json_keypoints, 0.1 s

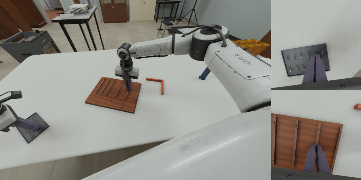R 533 -120 30, 0 0 -100, -54 -84 0, 6. L 454 403 23, 1 1 -100, -80 -60 -1, 2. Base. Head -20 50. Camera 142 -26 493, 60 -22 -77, -34 -94 0
{"right": {"points": [533.9, -120.0, 149.7, 540.2, -109.6, 29.7, 526.4, -131.1, 29.8]}, "left": {"points": [453.0, 402.4, 143.1, 445.2, 396.7, 23.0, 462.7, 409.7, 23.2]}, "base": [0.0, 0.0, 0.000], "head": [-0.348, 0.874]}

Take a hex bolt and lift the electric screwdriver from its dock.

{"right": {"points": [534.5, -120.3, 148.5, 538.8, -111.6, 28.5, 527.8, -128.8, 28.6]}, "left": {"points": [453.3, 402.3, 145.0, 446.2, 397.0, 24.9, 462.2, 409.0, 25.1]}, "base": [0.0, 0.1, 0.000]}
